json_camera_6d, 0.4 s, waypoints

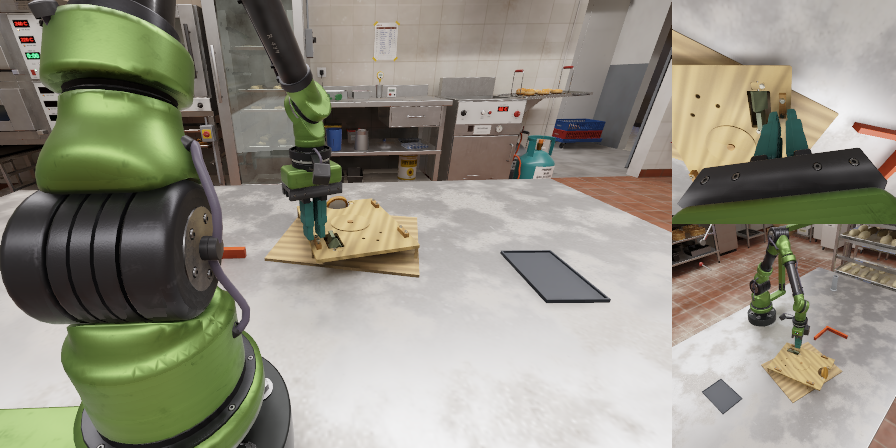R -40 12 577, 1 91 42, -91 19 -38, 12. Camera 314, -1 -90 -43
{"arm": {"position": [-0.040, 0.012, 0.577], "rotation": [0.424, 0.379, -0.823, -0.906, 0.191, -0.378], "gripper": 0.012}}

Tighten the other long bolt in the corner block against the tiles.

{"arm": {"position": [-0.043, 0.012, 0.575], "rotation": [0.880, 0.190, -0.436, -0.475, 0.380, -0.793], "gripper": 0.012}}
